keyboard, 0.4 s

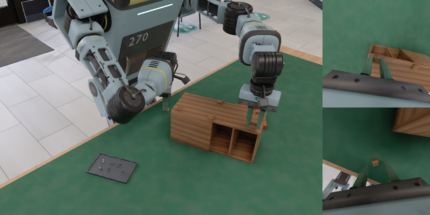R 15 719 1038, 0 100 0, -8 0 -100, 46. L 290 582 734, 0 100 0, -90 0 43, 20. Base. Camera 752, 0 58 82, 100 1 0

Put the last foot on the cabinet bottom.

L> d1 f3 w1 x10
